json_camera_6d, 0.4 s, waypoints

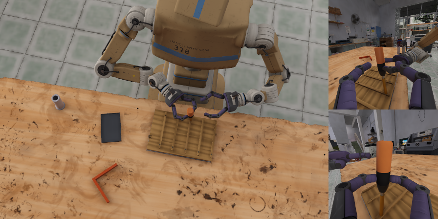R 123 26 1708, 67 69 -26, -74 67 -11, 23, tips 0 -20 130, 0 19 130. L 184 -13 1680, -98 19 -9, -21 -91 35, 56, tips 0 36 146, 0 -36 147. Base. Camera 1742, 2 -37 -93
{"right": {"position": [0.123, 0.026, 1.708], "rotation": [-0.097, -0.266, -0.959, -0.735, 0.668, -0.111], "gripper": 0.023, "thumb": [0.000, -0.020, 0.130], "index": [0.000, 0.019, 0.130]}, "left": {"position": [0.184, -0.013, 1.680], "rotation": [0.017, -0.364, -0.931, -0.209, -0.912, 0.353], "gripper": 0.056, "thumb": [0.000, 0.036, 0.146], "index": [0.000, -0.036, 0.147]}, "base": [0.000, 0.000, 0.000]}

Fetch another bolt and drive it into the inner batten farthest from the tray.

{"right": {"position": [0.110, 0.039, 1.707], "rotation": [-0.214, -0.157, -0.964, -0.715, 0.698, 0.045], "gripper": 0.008, "thumb": [0.000, -0.007, 0.122], "index": [0.000, -0.001, 0.118]}, "left": {"position": [0.191, -0.014, 1.681], "rotation": [0.020, -0.365, -0.931, -0.208, -0.912, 0.353], "gripper": 0.056, "thumb": [0.000, 0.037, 0.146], "index": [0.000, -0.036, 0.146]}, "base": [0.000, 0.000, 0.000]}
